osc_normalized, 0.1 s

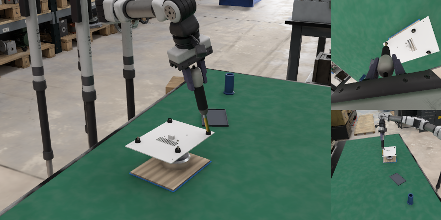R 721 -434 274, 11 27 -96, -47 -83 -29, 34. Base. Camera 1157 -1436 670, -43 81 -40, 88 47 -1

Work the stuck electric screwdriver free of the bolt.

[0.000, 0.000, 0.000, 0.000, 0.000, 0.000, 0.55, 0.000, 0.000, 0.000]
